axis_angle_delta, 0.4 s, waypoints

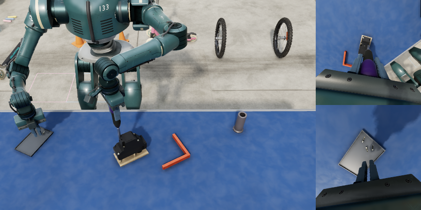R 451 -251 52, 0 0 -100, -47 89 0, 9. L 530 125 264, 0 1 -100, -85 -52 -1, 35. Base. Camera 1233 290 1035, -69 -1 -72, 0 100 -1

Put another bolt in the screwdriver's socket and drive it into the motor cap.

right position: 0.0 0.0 0.0; gripper: 0.9
left position: 0.0 0.0 -0.7; rotation: 0.20 0.92 0.34 0.1; gripper: 0.0
